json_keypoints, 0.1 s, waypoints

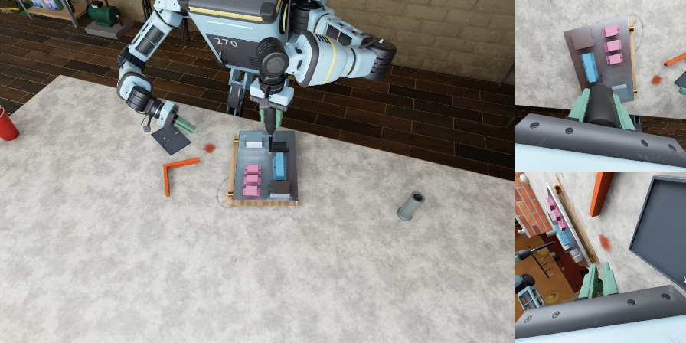R 453 -68 68, -6 85 -53, -6 -53 -84, 10. L 485 259 240, 1 0 -100, -12 -99 0, 37. Base. Camera 1093 458 857, -55 -23 -81, -34 94 -3
{"right": {"points": [460.2, -169.8, 131.2, 453.7, -60.3, 80.3, 451.8, -76.3, 54.9]}, "left": {"points": [484.2, 259.1, 360.1, 481.8, 230.2, 240.2, 488.8, 286.9, 240.0]}, "base": [0.0, 0.0, 0.000]}

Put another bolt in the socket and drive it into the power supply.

{"right": {"points": [465.4, -173.5, 139.7, 442.5, -75.1, 73.2, 455.4, -91.4, 51.4]}, "left": {"points": [488.8, 309.0, 345.2, 486.7, 285.3, 225.3, 492.3, 332.3, 225.2]}, "base": [0.0, -0.5, 0.000]}
